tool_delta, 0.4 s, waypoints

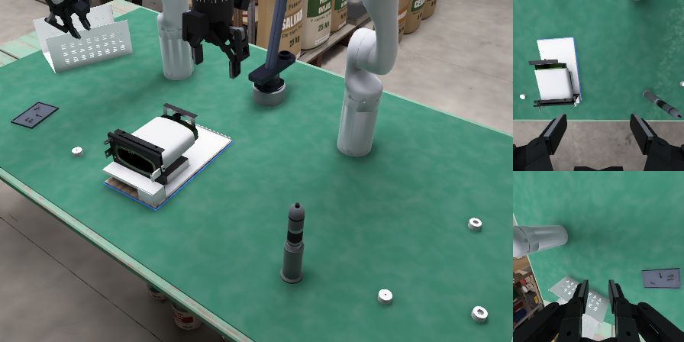R -472 568 1252, 16 93 33, -59 36 -72, 30. L -77 470 868, 0 100 0, 80 0 -60, 85. Camera 826, 0 65 76, 100 -1 0

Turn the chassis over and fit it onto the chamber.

R441482531504498552500 L500500500
